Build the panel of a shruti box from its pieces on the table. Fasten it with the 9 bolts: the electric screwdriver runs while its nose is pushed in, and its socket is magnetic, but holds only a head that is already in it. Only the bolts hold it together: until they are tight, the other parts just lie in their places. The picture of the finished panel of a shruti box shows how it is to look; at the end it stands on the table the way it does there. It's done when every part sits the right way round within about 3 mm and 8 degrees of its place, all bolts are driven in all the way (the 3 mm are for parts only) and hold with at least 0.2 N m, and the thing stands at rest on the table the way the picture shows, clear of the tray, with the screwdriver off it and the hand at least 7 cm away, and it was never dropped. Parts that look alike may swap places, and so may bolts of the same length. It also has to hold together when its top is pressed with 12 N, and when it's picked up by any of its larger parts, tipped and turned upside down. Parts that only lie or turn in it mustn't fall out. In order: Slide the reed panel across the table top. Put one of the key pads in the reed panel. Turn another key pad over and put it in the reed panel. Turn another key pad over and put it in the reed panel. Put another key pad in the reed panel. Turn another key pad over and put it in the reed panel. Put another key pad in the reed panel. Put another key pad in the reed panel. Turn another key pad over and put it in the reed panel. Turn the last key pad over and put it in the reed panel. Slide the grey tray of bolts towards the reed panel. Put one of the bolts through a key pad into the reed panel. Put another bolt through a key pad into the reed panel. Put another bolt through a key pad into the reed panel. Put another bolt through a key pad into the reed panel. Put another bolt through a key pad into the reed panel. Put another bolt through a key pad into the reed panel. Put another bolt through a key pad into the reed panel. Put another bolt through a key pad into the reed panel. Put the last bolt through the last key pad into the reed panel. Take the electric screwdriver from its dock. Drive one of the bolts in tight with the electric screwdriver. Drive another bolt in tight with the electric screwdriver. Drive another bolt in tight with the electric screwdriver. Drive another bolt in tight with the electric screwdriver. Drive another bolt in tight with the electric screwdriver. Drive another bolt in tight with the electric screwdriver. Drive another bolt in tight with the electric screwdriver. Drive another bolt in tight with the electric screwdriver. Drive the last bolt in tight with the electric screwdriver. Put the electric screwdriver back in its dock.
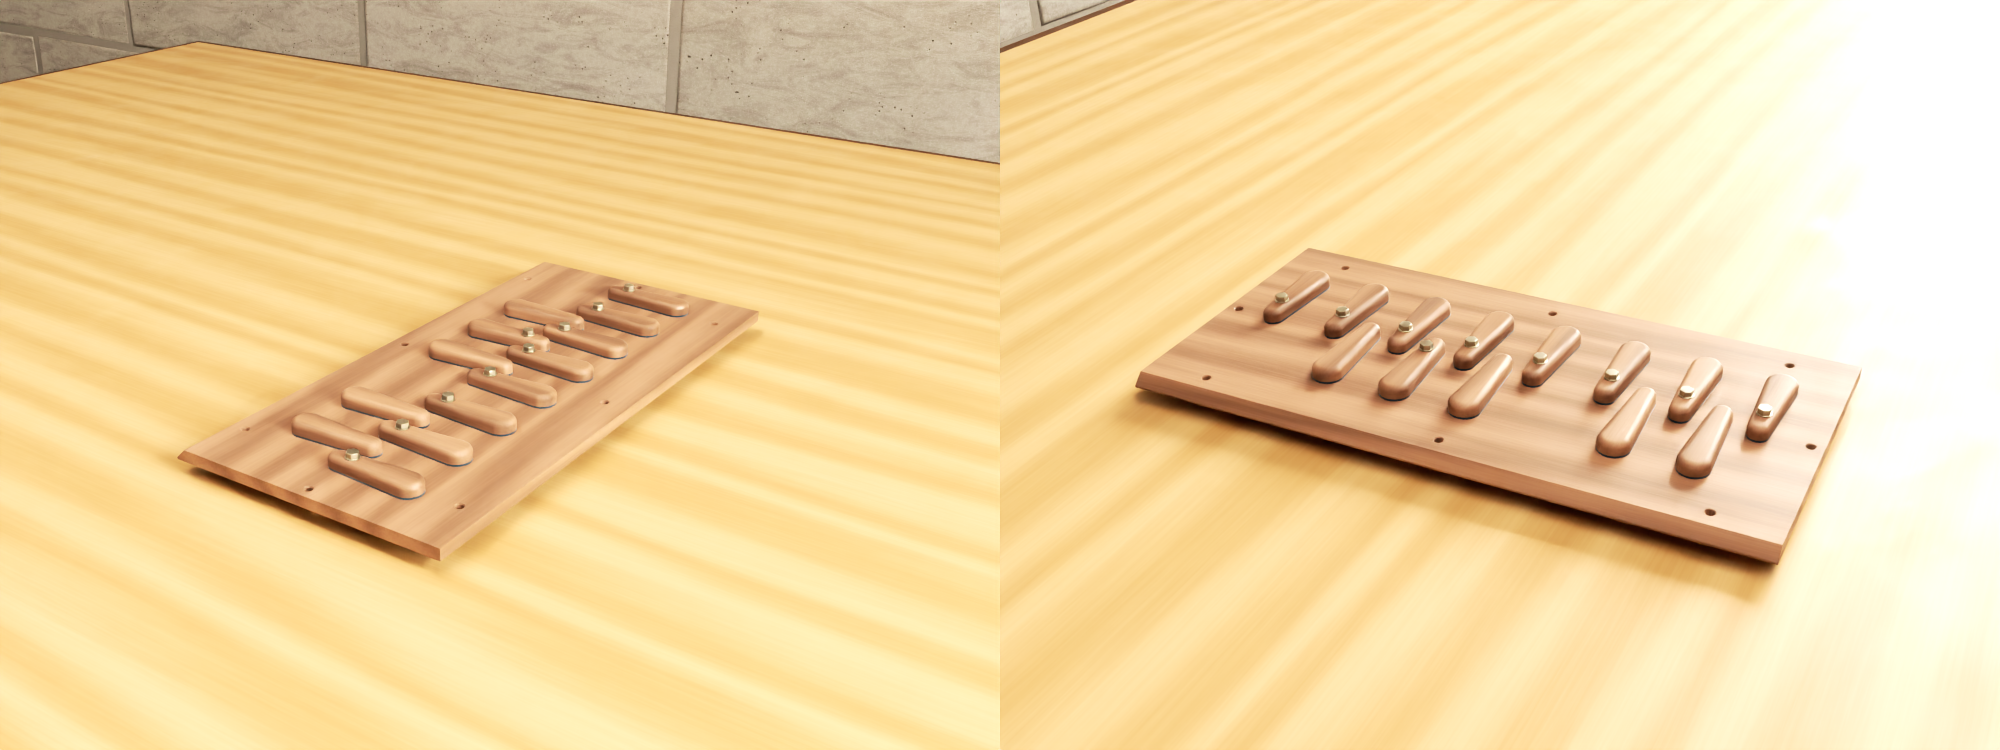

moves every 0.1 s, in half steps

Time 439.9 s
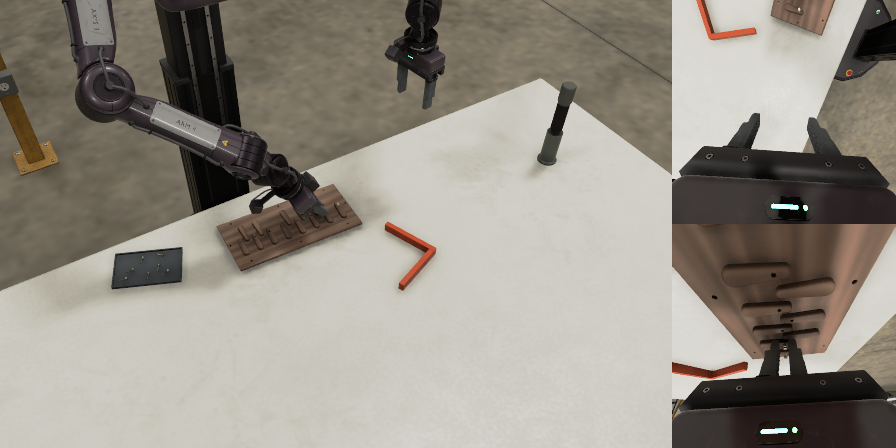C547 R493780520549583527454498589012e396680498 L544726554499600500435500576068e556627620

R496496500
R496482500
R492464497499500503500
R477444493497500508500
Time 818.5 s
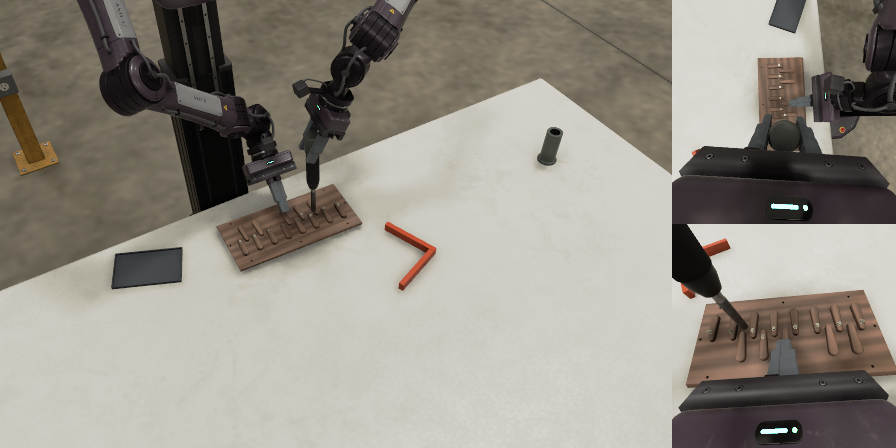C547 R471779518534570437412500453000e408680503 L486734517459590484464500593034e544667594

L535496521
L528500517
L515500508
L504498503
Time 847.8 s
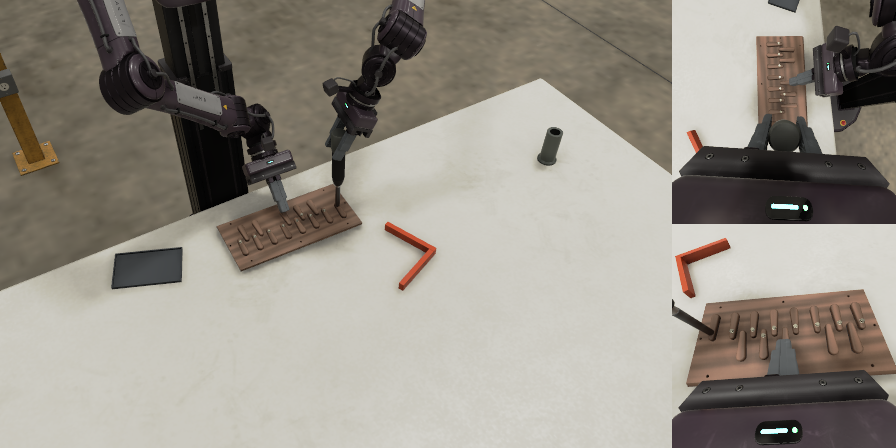C547 R471779518533570437412500453000e408679503 L499739523458589484464500593035e545667605

hold
hold
hold
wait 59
L498502501
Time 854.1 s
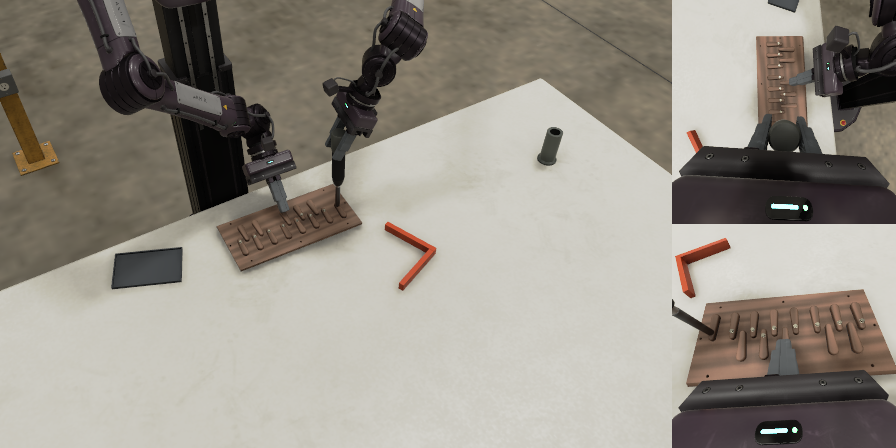C547 R471779518533570437412500453000e408680503 L499739523458589484464500593035e543670606

L498492501e505492497
L498480501e512480497
L496468502e515472495
L504454503e520464495
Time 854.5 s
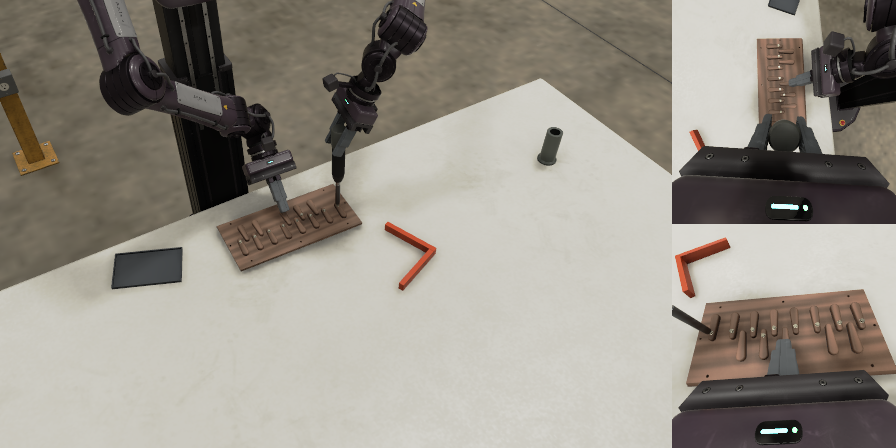C547 R471779518533570437412500453000e408679503 L499735524458589484464500593035e545666605

L513454509e522460505
L532450520e527450518
L554444534e528436535
R494500501 L567440543e525430548
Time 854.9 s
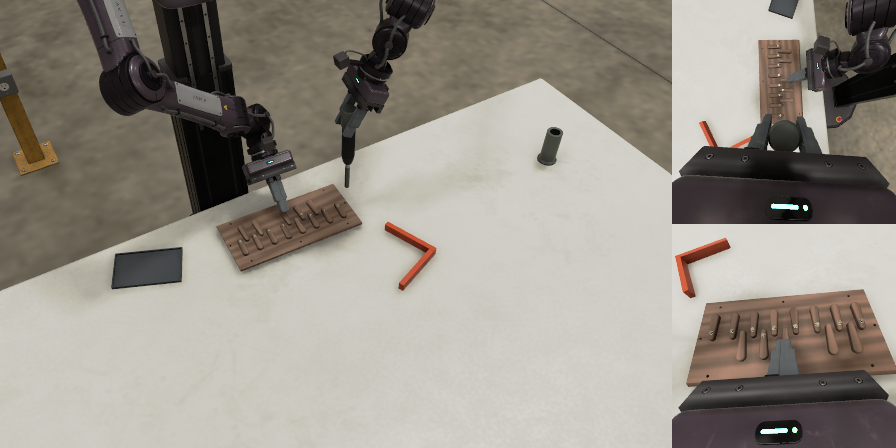C547 R471779518533570437412500453000e408680503 L506724528458589484464500593035e551655610

R492486506 L570438544e519430549
R489464510 L567438543
R484448512 L565440542
R470452501508504498500 L550450536
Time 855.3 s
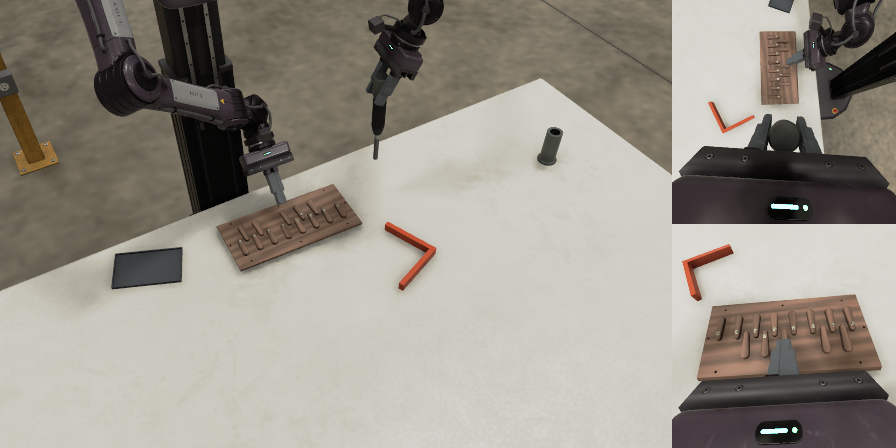C547 R469772520533571438412500453000e406677500 L522711538458589484464500593034e554642622

R448470474519512498500 L536466525e501470520
R428486452528520498500 L519480511
R418494440531522496500 L505490502
R414500437534524497500
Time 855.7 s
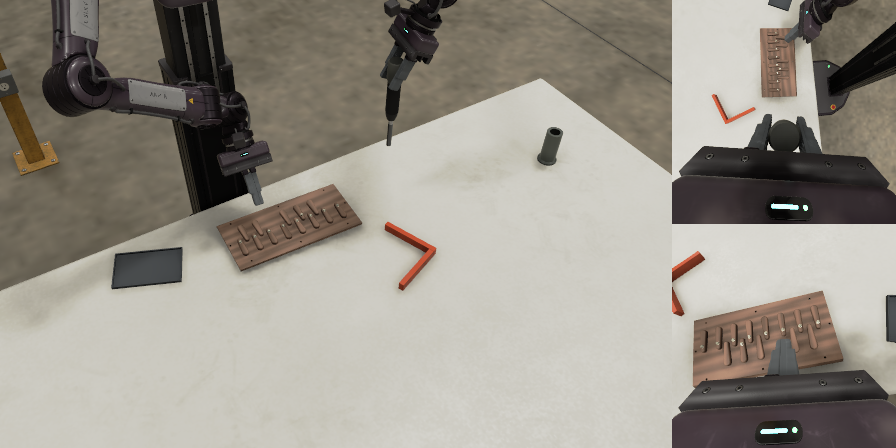C547 R458768513528580446407508463000e384671491 L528706541458589484464500593035e554638625

R415500439532526498500
R413498440531526500500
R415496439531526500500
R414498437530526503500e429468510
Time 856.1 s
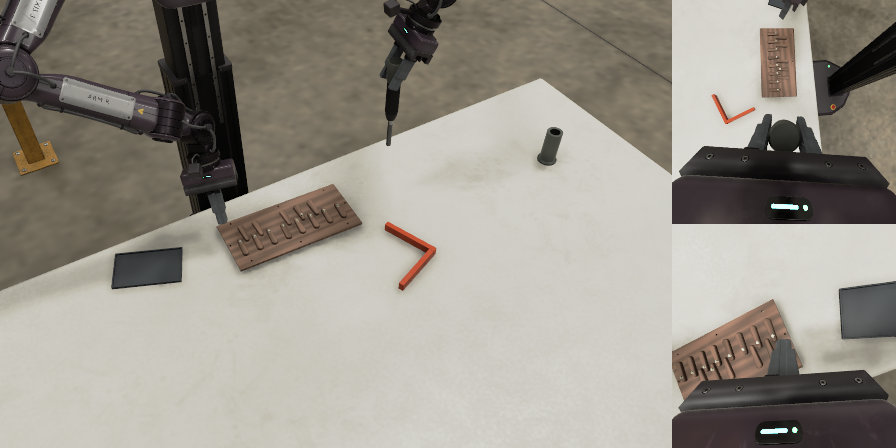C547 R437767497519592466402516488000e356667494 L528706541458589484464500593035e553638626

R414500437529528506500
R414498433530530508500
R413496435530528508500
R415496439527528509500
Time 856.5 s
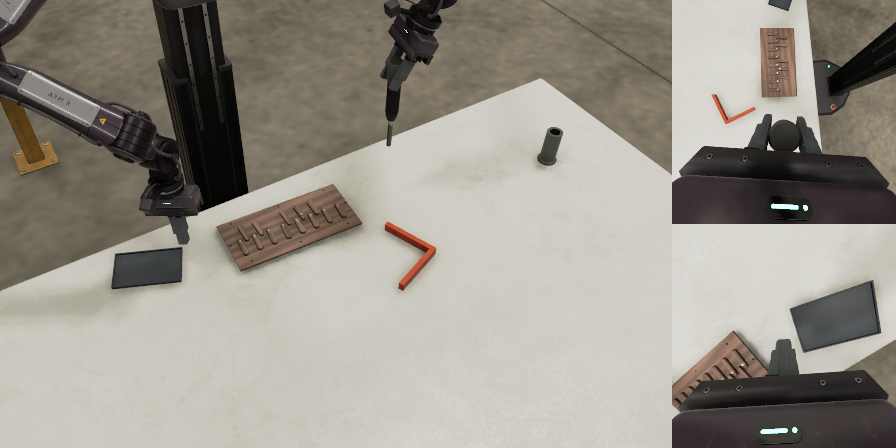C547 R418767483509598485401511513000e346659495 L528706541458589484464500593035e554638625

R417496442525528510500
R432496451522524509500
R455496466514516506500 L499498503
R476498483506508504500
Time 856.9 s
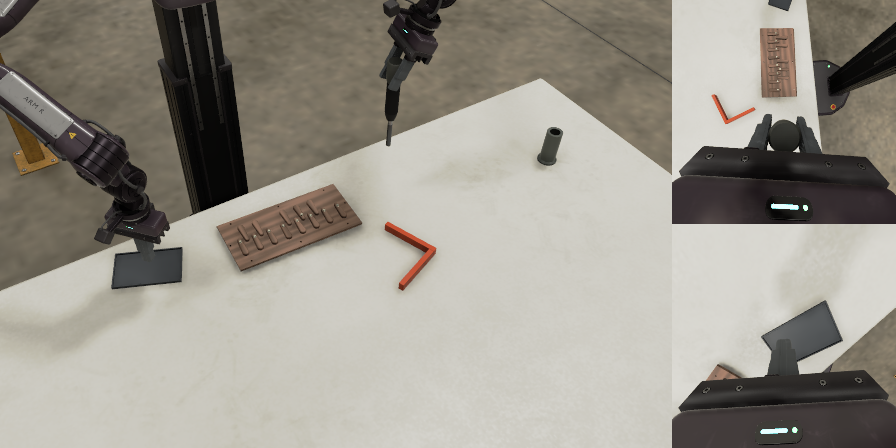C547 R403766472501600500405501531000e344656495 L528706541458589484464500593035e554638626

R488500494
hold
R499500503500500500500
hold
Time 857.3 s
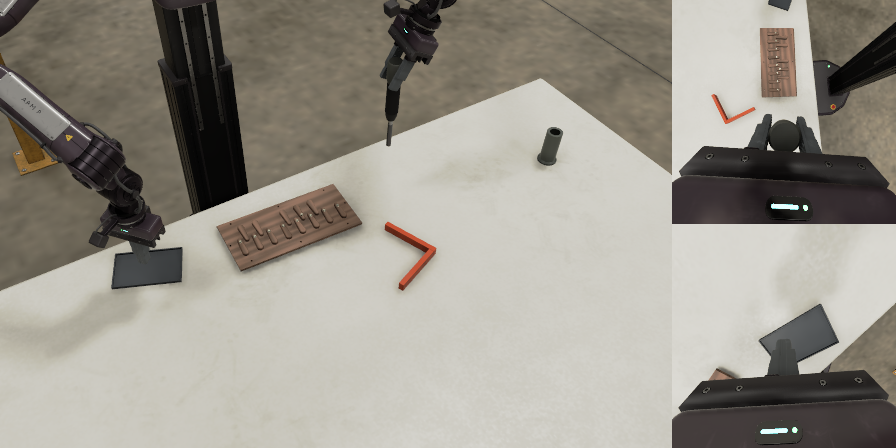C547 R402766471500600501406500533000e344655495 L528706541458589484464500593035e553638626

hold
hold
hold
B500503500
B500514500
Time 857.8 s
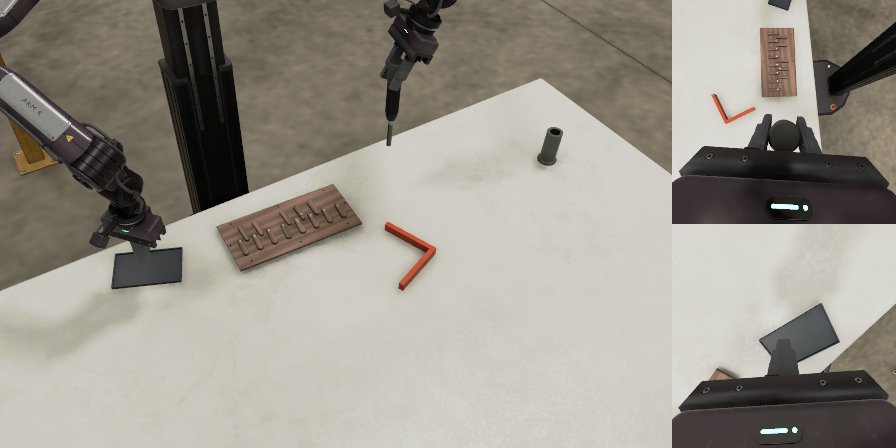C547 R402766471501600501405500533000e344655495 L528706541458589484464500593035e554638626

B500527500
B500535500
B500534500
B500523500
